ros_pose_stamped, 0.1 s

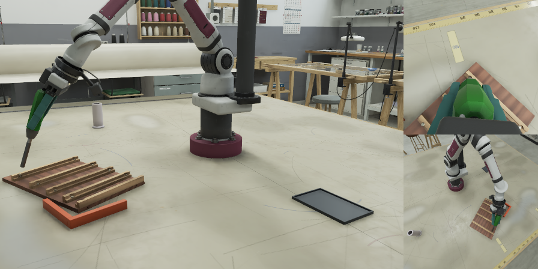R 533 49 159, 52 -21 -82, -37 -93 0, 29. Camera 574 1058 379, -43 -87 -26, -90 44 0
pose: {position: {x: 0.5327, y: 0.0491, z: 0.1591}, orientation: {x: 0.938, y: -0.181, z: 0.291, w: 0.056}}
gripper: {position: 0.0292}

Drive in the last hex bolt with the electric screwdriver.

pose: {position: {x: 0.5358, y: 0.0487, z: 0.1492}, orientation: {x: 0.938, y: -0.181, z: 0.291, w: 0.056}}
gripper: {position: 0.0000}
